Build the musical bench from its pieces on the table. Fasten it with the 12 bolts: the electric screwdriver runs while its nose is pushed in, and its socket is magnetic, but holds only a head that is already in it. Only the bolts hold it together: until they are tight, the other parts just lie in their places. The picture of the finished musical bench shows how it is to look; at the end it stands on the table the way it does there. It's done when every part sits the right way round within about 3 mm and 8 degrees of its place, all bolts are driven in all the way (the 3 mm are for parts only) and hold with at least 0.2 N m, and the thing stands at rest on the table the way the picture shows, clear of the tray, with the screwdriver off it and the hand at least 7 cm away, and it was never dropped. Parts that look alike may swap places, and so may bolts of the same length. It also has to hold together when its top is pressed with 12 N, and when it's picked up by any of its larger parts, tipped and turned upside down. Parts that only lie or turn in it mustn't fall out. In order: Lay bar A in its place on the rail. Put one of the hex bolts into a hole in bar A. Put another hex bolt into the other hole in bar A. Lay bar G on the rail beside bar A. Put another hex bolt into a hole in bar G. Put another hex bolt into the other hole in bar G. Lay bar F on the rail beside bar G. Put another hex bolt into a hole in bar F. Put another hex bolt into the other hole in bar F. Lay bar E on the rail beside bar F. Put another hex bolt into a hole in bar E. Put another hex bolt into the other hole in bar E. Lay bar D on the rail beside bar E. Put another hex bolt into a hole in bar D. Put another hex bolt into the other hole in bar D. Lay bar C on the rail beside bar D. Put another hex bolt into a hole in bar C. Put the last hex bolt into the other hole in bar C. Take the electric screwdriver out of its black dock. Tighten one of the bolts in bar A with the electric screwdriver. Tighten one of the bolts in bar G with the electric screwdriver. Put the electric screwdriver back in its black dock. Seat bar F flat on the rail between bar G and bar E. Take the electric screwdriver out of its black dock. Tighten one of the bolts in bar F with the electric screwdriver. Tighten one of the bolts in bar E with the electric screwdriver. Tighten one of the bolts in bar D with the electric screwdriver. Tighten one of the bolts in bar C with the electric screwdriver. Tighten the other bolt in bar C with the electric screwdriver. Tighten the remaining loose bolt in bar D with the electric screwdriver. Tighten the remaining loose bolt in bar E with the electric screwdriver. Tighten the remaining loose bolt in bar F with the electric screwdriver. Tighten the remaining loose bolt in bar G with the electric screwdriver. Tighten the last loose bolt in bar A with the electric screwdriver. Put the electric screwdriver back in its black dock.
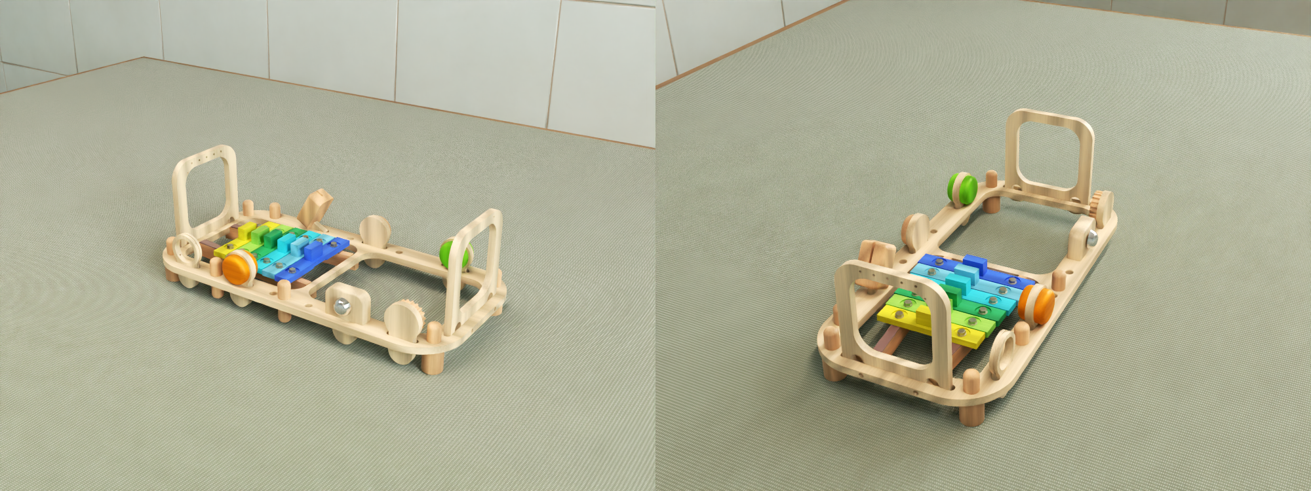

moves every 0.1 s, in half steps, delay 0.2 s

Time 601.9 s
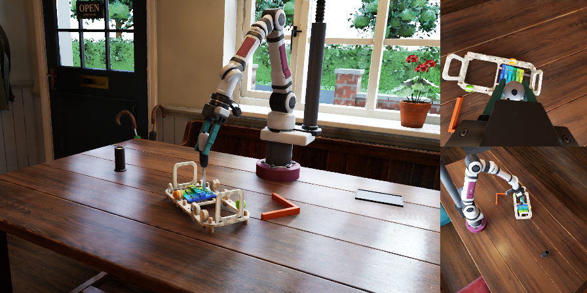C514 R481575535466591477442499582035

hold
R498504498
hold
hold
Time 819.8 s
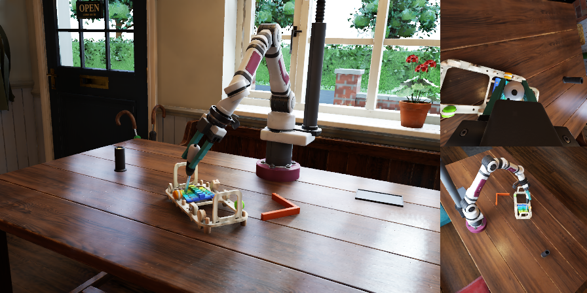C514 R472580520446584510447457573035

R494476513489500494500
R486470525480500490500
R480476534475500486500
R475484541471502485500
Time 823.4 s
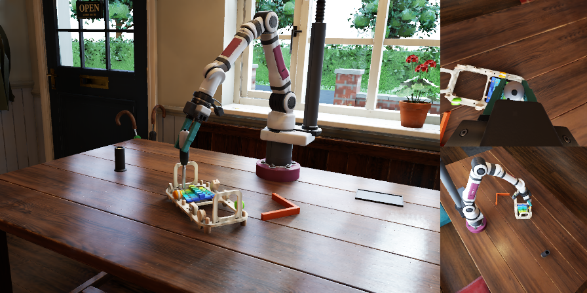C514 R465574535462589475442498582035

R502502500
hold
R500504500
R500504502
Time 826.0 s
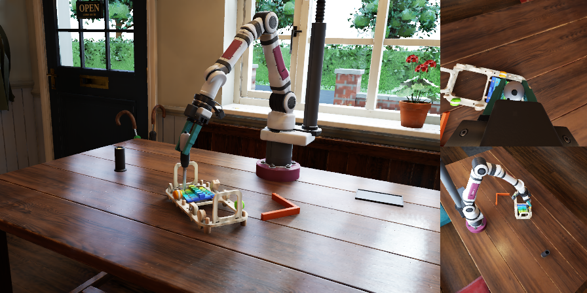C514 R466576535462589474442498582035

R500506500
hold
R500506500
hold
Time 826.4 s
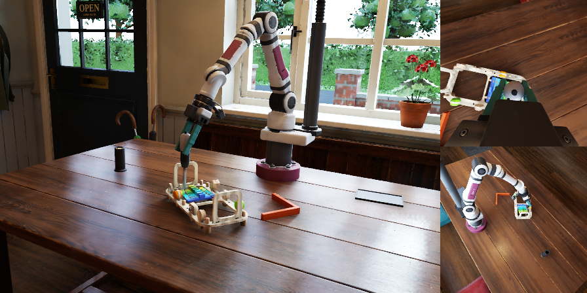C514 R465576535462589475442498582035

hold
R500508502
hold
hold
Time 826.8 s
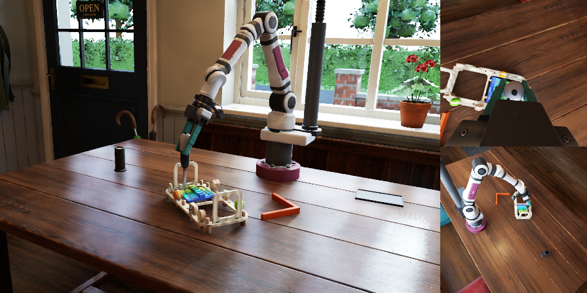C514 R465576535462589475442498582035

hold
hold
hold
hold
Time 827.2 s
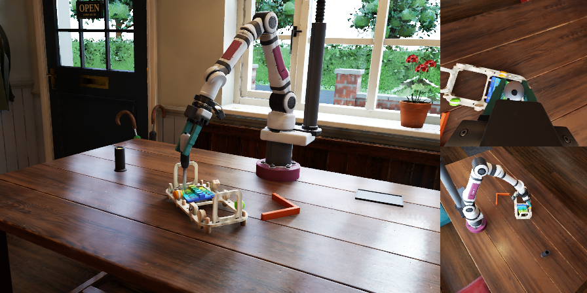C514 R465576535462589474442499582035

hold
hold
hold
hold
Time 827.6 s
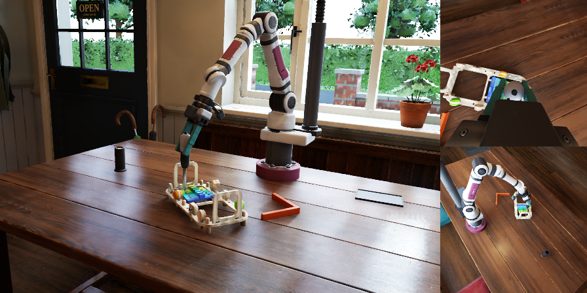C514 R466576535462589474442499582035

R500506500
hold
R500506500
R500508500
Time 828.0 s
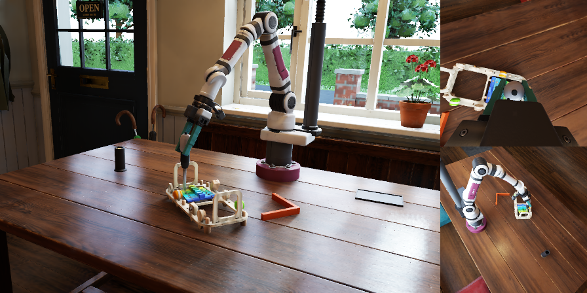C514 R466577535462589475442498582035

hold
hold
hold
hold
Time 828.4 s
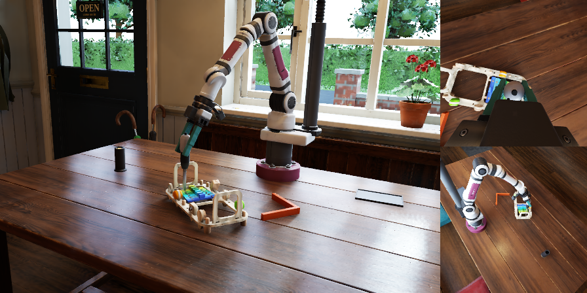C514 R466577535462589475442498582035

R500508502
hold
hold
hold
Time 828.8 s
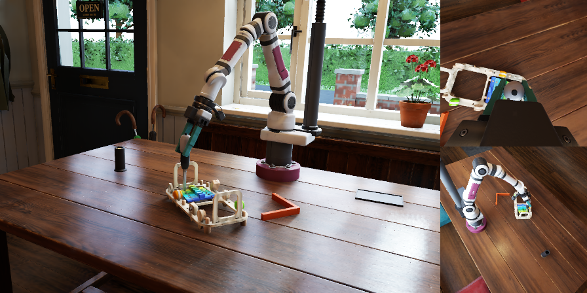C514 R466577535462589474442499582035

R500508500
hold
hold
hold
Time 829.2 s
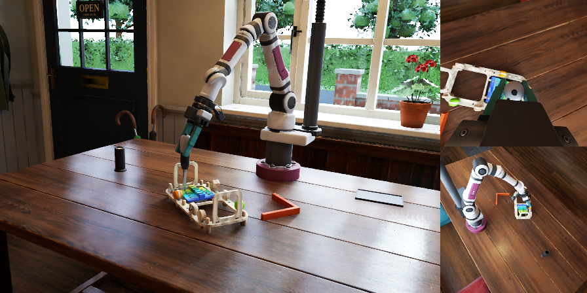C514 R465577535462589475442498582035

hold
hold
hold
hold
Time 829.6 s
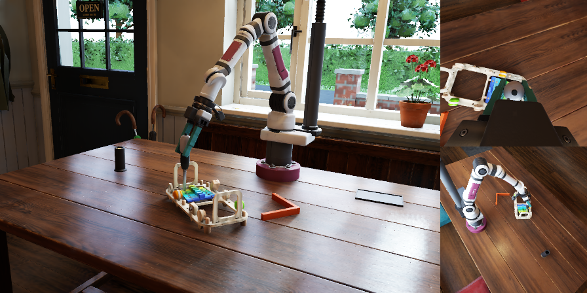C514 R465577535462589475442498582035

hold
hold
hold
hold
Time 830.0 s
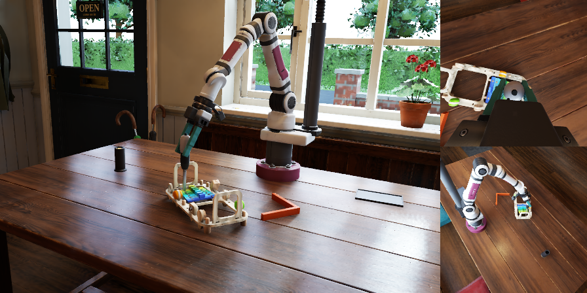C514 R465577535462589475442498582035

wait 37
R500502500
R500498502
R502498500502498500500
R501500496504500501500
R502502491507500503500
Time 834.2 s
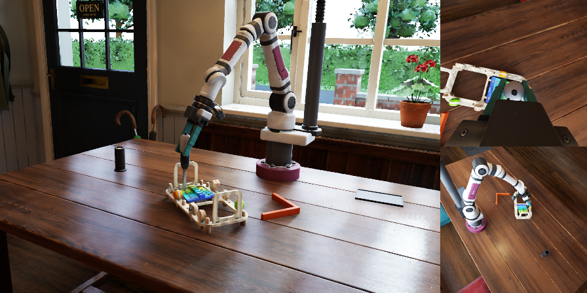C514 R466577535462589474442499582035

R504502487509500504500
R507504482511500506500
R507504480513500506500
R508504478514498508500
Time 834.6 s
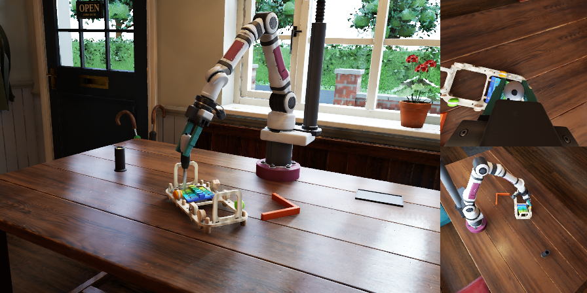C514 R466577534460589479442493581035

R510504478514498508500
R512504477514498510500
R512504475514500510500
R512506475516500509500
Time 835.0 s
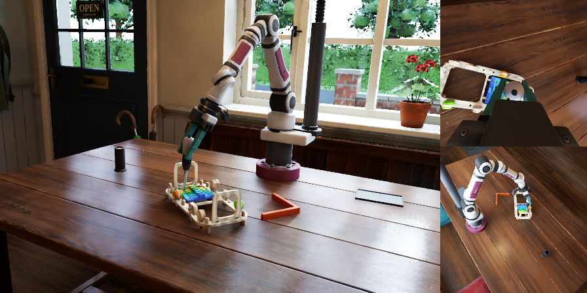C514 R468577529453588493443477579035

R512506477516498509500
R510506480514498508500
R509506484511500506500
R508506488511500506500
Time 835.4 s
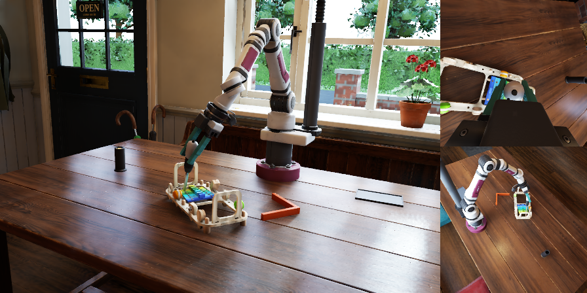C514 R471579525446584504445462575035

R506506491509500504500
R502486498500500500500
R499458506491500494500
R493434518481502487500
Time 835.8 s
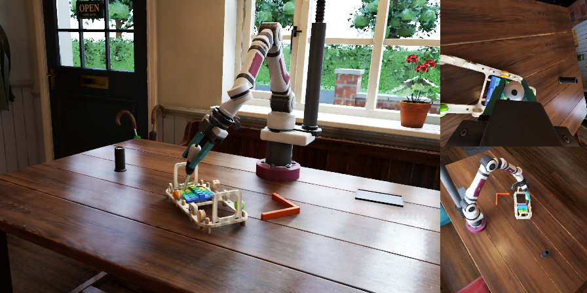C514 R472580523443582510447454571035

R485424527475502484500
R483416530473502485500
R484412525477502488500
R489406516484502493500
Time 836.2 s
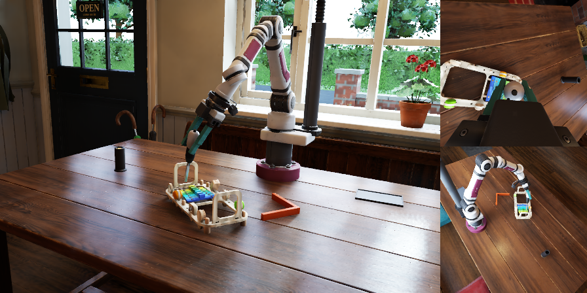C514 R470566526451587498444471578035

R493402507
R481408510498504498500
R457426518500510498500
R432458527497514496500
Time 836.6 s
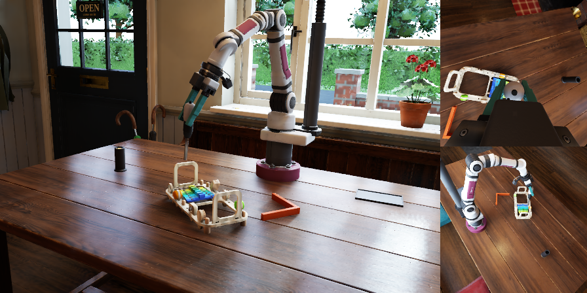C514 R468546530455589490444481581035

R413488537497518496500
R407506544496520499500
R408510552496520499500
R411512557496518499500
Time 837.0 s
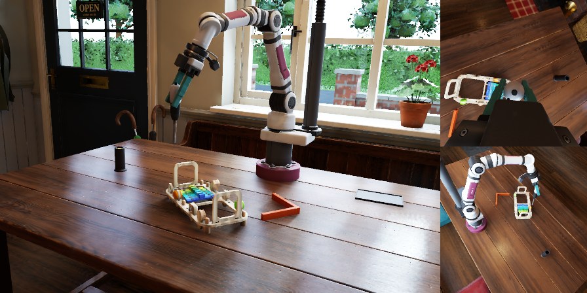C514 R453539536458590493452485586035

R413514559496518499500
R418518564496518501500
R422520570496516501500
R424518573496516501500
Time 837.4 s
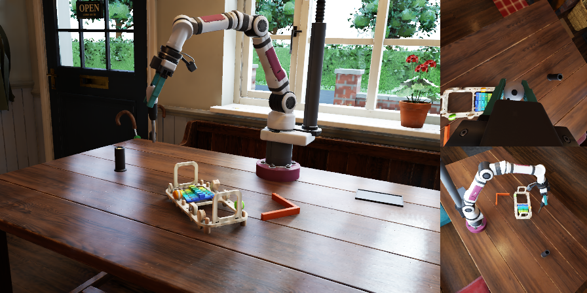C514 R434542548459591495464489593035

R429514576498518500500
R432514580496516501500
R434518584496516501500
R439518587496516501500
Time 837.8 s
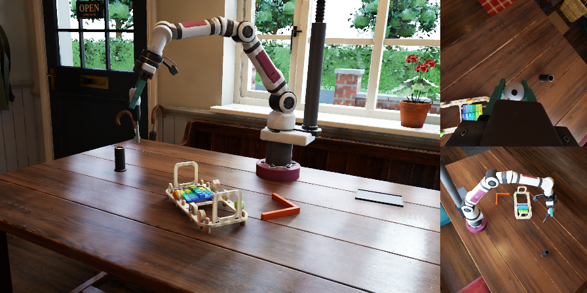C514 R420545561459591496473492596035

R443516588496516503500
R450514589496514503500
R454514592496514503500
R458514591496514501500
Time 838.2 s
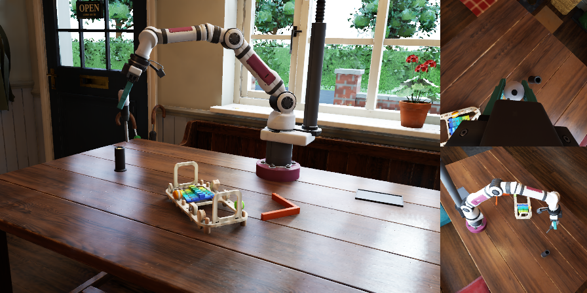C514 R406549582459591498485496599035

R462516593496516503500
R469534585498514502500
R477560572498510502500
R488578545
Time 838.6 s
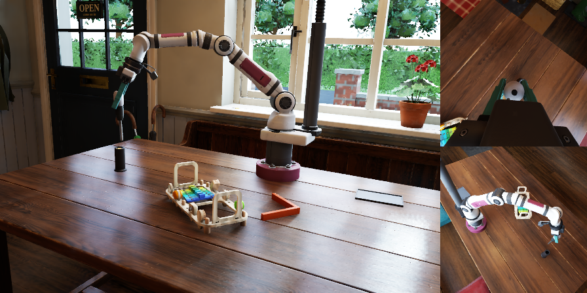C514 R397553601458591499496499600035

R497586519
R503576504502502500500
R504560499
R504534497
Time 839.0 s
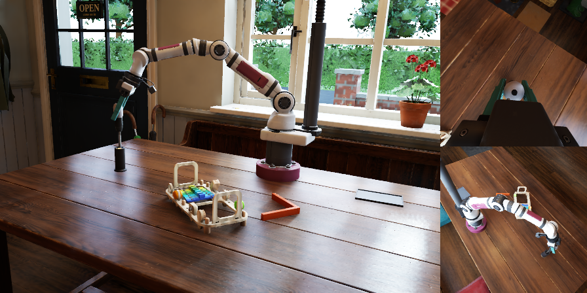C514 R395567609457590500499500600035

R502514498
hold
hold
hold
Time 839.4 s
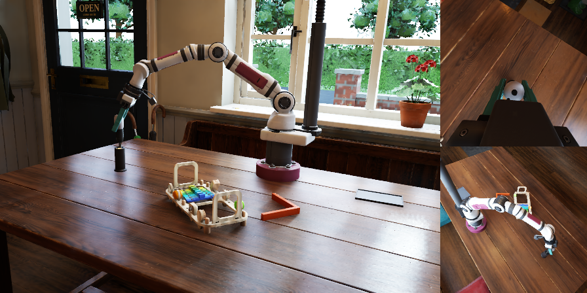C514 R395576609457590500500499600035

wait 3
R500502500
R498516500498500500500
R498528500
R498526500
R500520502
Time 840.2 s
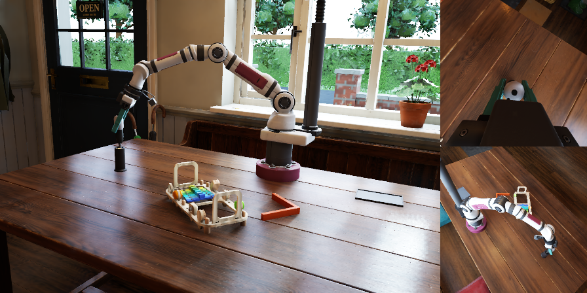C514 R395577609457590500500500600035

R500516502
R502512500
hold
R500500500
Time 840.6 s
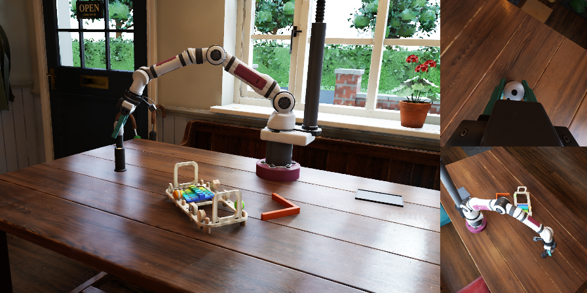C514 R395583609457590500500500600035

R500498500500498500500
hold
hold
hold
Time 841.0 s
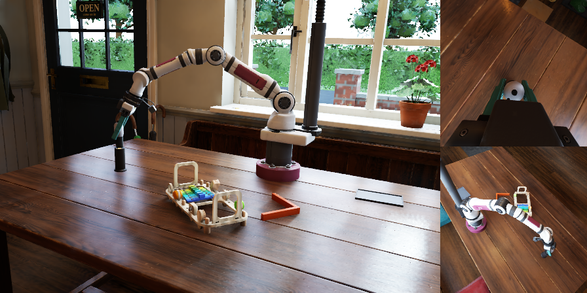C514 R395583609457590499499500600035

R500500500500500500525
hold
hold
hold
hold
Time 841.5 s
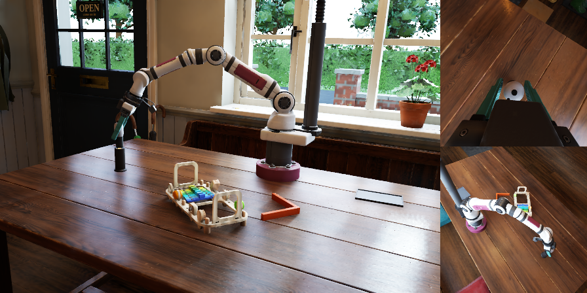C514 R395583609457590499499500600055

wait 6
R506498501
R520494500
R539486501
R557472501
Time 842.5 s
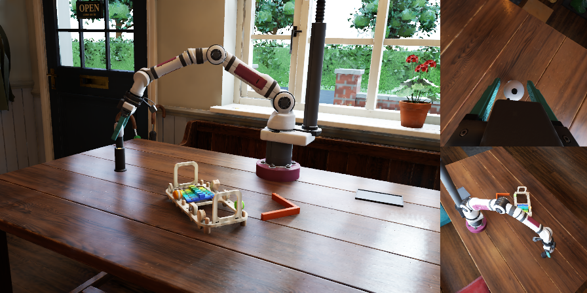C514 R396583609456590499499500600060

R564456502
R553442500
R540436499
R528448499
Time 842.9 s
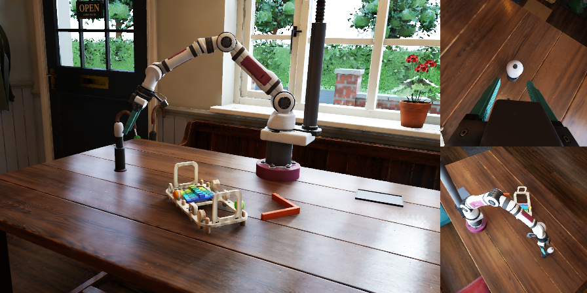C514 R408574609456590499499500600060

R518464499
R508482499
R502494500
hold
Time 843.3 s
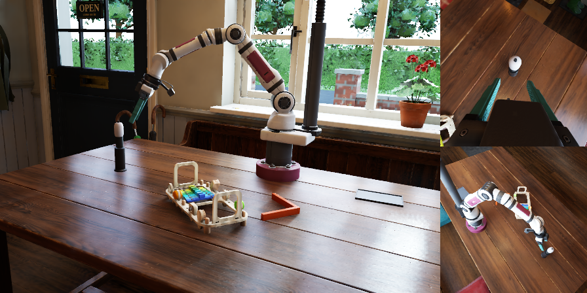C514 R412566609456590499499500600060

hold
hold
hold
hold
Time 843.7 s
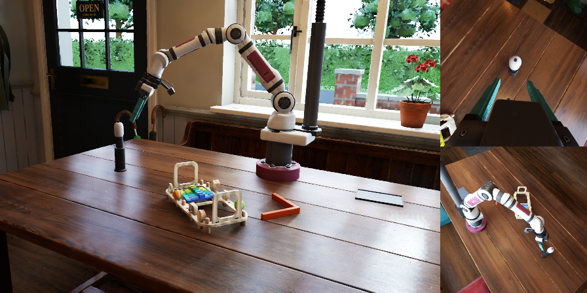C514 R412566609457590499499500600060

hold
hold
hold
hold
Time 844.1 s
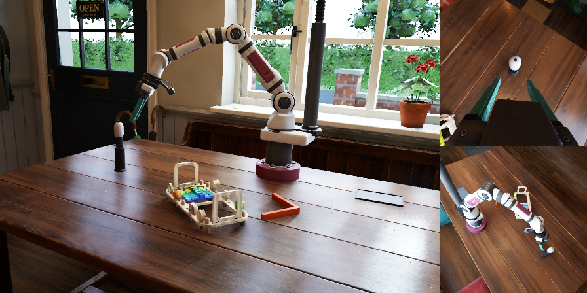C514 R412566609457590499499500600060

done
